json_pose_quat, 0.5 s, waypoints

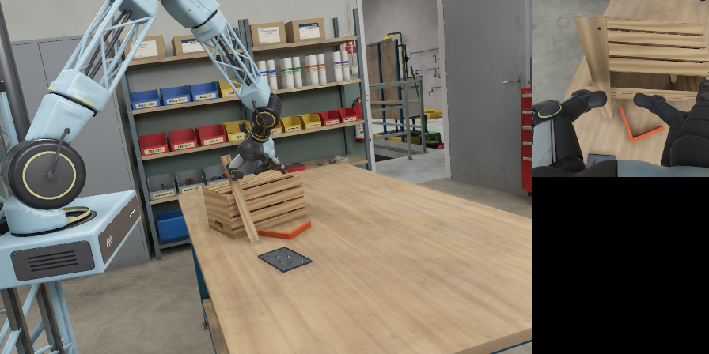R 473 531 975, -28 59 -76, 90 44 0, 41, tips 0 -33 158, 30 125 157, 0 31 160, -30 124 157. Base. Camera 447 -872 1250, 6 98 -20, 99 -9 -13
{"arm": {"position": [0.473, 0.531, 0.975], "rotation": [0.295, -0.496, -0.795, -0.186], "gripper": 0.041, "thumb": [0.000, -0.033, 0.158], "index": [0.030, 0.125, 0.157], "middle": [0.000, 0.031, 0.160], "ring": [-0.030, 0.124, 0.157]}, "base": [0.000, 0.000, 0.000]}

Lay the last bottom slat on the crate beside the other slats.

{"arm": {"position": [0.446, 0.505, 0.929], "rotation": [0.441, -0.454, -0.722, -0.278], "index": [0.030, 0.124, 0.157]}}
